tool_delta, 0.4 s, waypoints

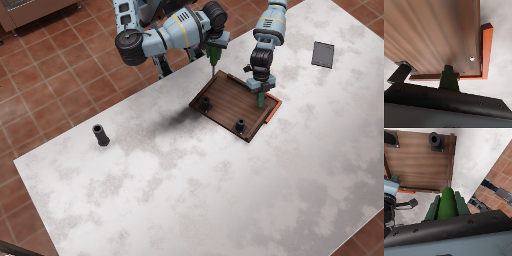R 96 1011 893, 5 100 0, -95 5 31, 33. L 299 1164 761, 9 89 -44, 93 8 35, 0. Base. Camera 1961, 1 88 48, 100 -1 0

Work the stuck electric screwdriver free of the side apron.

R500501500498500501490 L500500499 B500500500
